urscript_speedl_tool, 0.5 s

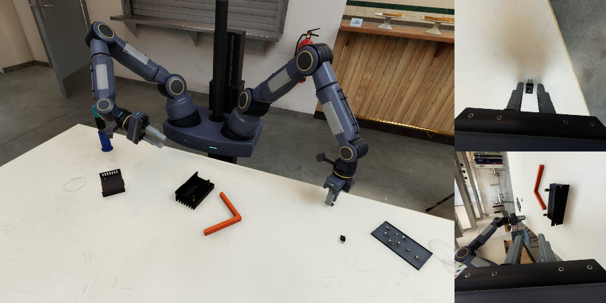R -207 490 744, 89 34 -31, -32 94 11, 28. L 419 641 642, 0 100 0, 78 0 62, 24. Base. Camera 1420, 3 57 82, 100 -6 0

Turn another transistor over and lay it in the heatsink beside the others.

speedl(in_tool([0.000, 0.000, 0.000, 0.00, 0.00, 0.00]), a=5) # right
rq_move(190) # right
speedl(in_tool([0.001, -0.001, 0.005, 0.00, 0.00, 0.00]), a=5) # left
rq_move(212) # left
set_base([0.000, 0.000, 0.000])
